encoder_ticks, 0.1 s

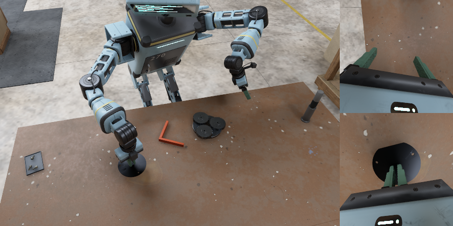R joints 117 48 -90 62 -91 85 4, 623 -438 69, 0 0 -100, -16 99 0, 8. L joints 145 42 -124 115 -106 86 -49, 520 294 115, 27 43 -86, 85 -53 1, 101. Torso joints 349. Base. Camera 1276 -578 1078, -61 31 -73, 47 88 -1
3377,2596,1021,2750,1012,3020,2099,8,3692,2524,639,3362,845,3027,1490,101,349,0,0,2048

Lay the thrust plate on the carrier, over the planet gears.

3416,2590,995,2822,1033,3036,2114,0,3696,2526,641,3363,848,3028,1487,101,347,0,0,2048
